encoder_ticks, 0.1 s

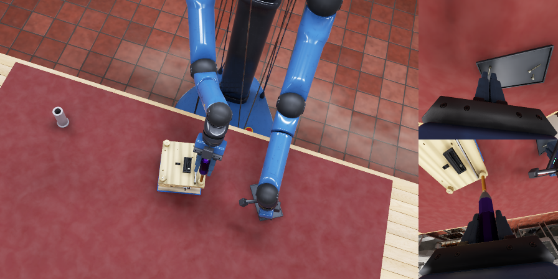R joints -25 39 91 -12 -102 20, 667 4 298, 50 0 -87, 1 100 1, 34. L joints 2 44 36 -12 -81 95, 658 281 33, -3 21 -98, -100 -8 1, 7. Torso joints 675. Base. Camera 1170 51 1660, -41 -4 -91, -29 95 9
1767,2486,3082,1910,892,2273,34,2071,2548,2458,1909,1129,3127,7,675,0,0,2048

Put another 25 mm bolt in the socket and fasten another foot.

1769,2481,3078,1912,901,2274,24,2071,2553,2447,1909,1134,3128,8,675,0,0,2048
